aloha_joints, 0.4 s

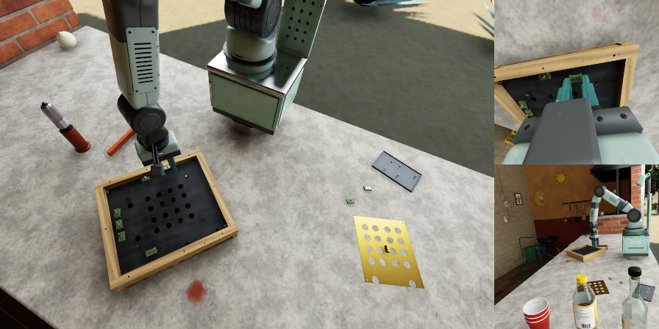R joints 3 45 -7 123 17 14 102, 384 -94 84, -1 -1 -100, -80 60 0, 22. Camera 604 231 644, -51 -19 -84, -44 89 6
[0.058, 0.780, -0.120, 2.141, 0.303, 0.246, 1.786, 0.24]

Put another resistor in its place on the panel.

[0.066, 0.791, -0.114, 2.140, 0.305, 0.235, 1.780, 0.17]
